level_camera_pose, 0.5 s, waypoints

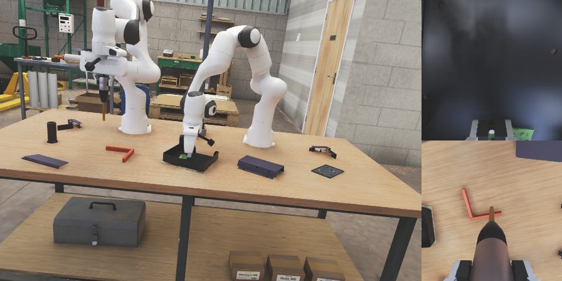R -420 198 1286, 0 100 0, -97 0 25, 37. L -46 498 1360, 0 100 0, -4 0 -100, 5. Camera 527, 3 30 95, 99 -10 0
R395549572500600500403500525037 L489624590500600500496500400005

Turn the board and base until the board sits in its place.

R395549572500600500403500525027 L488624590500600500497500400000
